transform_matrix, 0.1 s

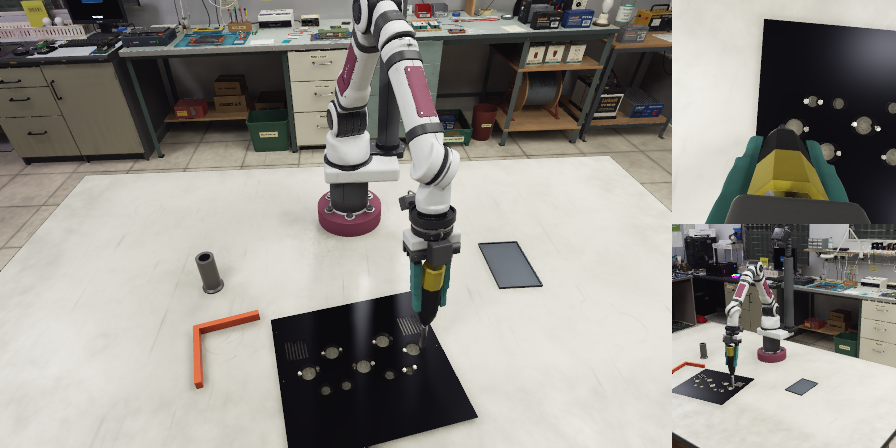R 426 119 141, 18 4 -98, 21 -98 -1, 33. Camera 883 -28 675, -78 -1 -62, 2 100 -3
matrix: 0.963 0.206 0.175 0.426 0.202 -0.978 0.043 0.119 0.180 -0.006 -0.984 0.141; gripper: 0.033

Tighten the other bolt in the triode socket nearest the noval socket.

matrix: 0.962 0.207 0.176 0.425 0.204 -0.978 0.035 0.119 0.179 0.003 -0.984 0.139; gripper: 0.000
